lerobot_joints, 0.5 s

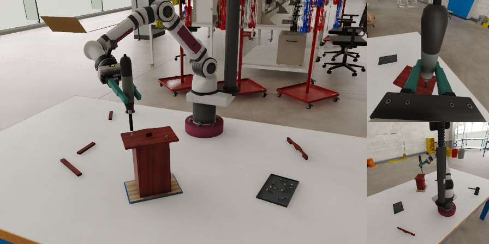R joints 31 34 83 39 96 36, 501 -41 320, 45 79 -41, 87 -50 0, 32. Camera 1274 463 649, -83 -37 -41, -40 92 -2
{"j1.pos": 30.8, "j2.pos": 34.2, "j3.pos": 83.2, "j4.pos": 38.9, "j5.pos": 96.0, "j6.pos": 35.5, "grip.pos": 40}

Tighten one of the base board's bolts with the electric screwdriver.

{"j1.pos": 30.9, "j2.pos": 34.3, "j3.pos": 83.8, "j4.pos": 39.2, "j5.pos": 95.5, "j6.pos": 35.0, "grip.pos": 27}
